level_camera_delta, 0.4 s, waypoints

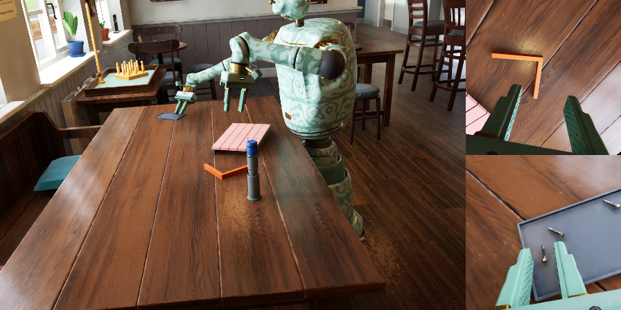R -337 659 2187, -39 67 -63, -85 0 53, 24. L -23 412 1384, -20 98 -7, -86 -21 -47, 47. Base. Camera 683, -2 39 92, 100 6 0

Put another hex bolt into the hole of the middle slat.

R500503498500504500488 L500500500 B500500500
